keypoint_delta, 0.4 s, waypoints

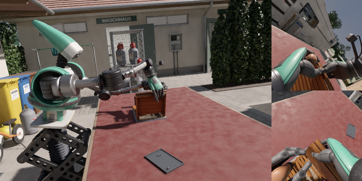R 115 315 1164, -2 88 47, 48 42 -77, 0, tips 26 48 124, 20 69 123, 2 53 127, -13 55 121, -28 103 103. L 135 272 1204, -9 1 -100, -100 2 9, 20, tips 15 -27 125, 21 -63 126, 4 -63 125, -13 -63 121, -28 -65 109. Base. Camera 481, -2 22 97, 100 9 0

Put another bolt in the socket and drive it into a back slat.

R499499505499502498500502498t497540474i500485497m504481490r501496499l500500500 L500502495514496500484497502t499496500i500500499m500500500r500500500l500500500 B500500500
